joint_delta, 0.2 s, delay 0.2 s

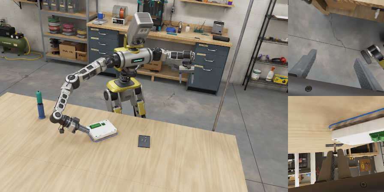R joints 17 74 -33 45 146 -88 58, 374 -523 80, 38 77 -51, -92 37 -13, 8. L joints 77 69 -56 125 89 -104 6, 380 281 265, 21 0 -98, -73 -67 -15, 77. Torso joints 385. Base. Camera 1504 -976 1036, -69 53 -49, 57 82 9

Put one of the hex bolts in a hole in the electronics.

R508529445566545553505492 L507497503496505493500500 T495 B500500500
